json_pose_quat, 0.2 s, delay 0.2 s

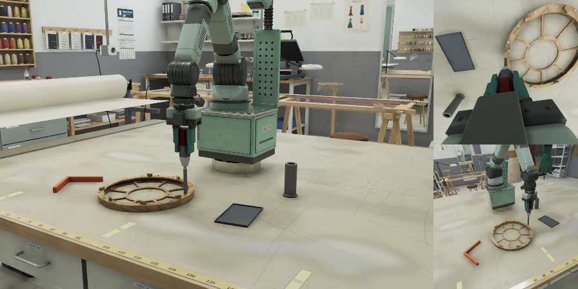R 436 68 174, 1 0 -100, 21 -98 0, 32. Camera 1460 827 465, -83 -52 -22, -53 85 0
{"arm": {"position": [0.436, 0.068, 0.174], "rotation": [0.001, -0.994, -0.106, -0.004], "gripper": 0.032}}

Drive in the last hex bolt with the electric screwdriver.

{"arm": {"position": [0.436, 0.067, 0.168], "rotation": [0.000, -0.994, -0.105, -0.003], "gripper": 0.000}}
